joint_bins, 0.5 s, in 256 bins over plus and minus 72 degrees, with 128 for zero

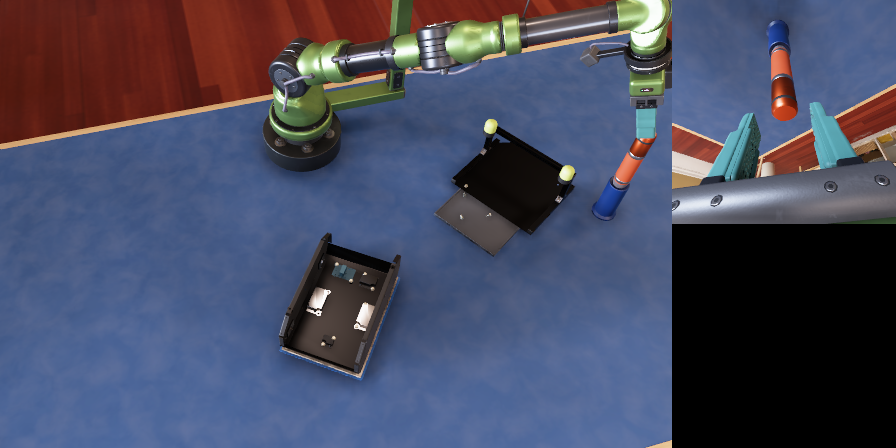R joints -45 59 64 27 -91 106 -23, 333 540 265, 18 29 -94, -85 52 0, 51. Camera 962 -178 1086, -55 15 -82, 26 97 0

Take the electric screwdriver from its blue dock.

132 139 137 137 122 113 140 139
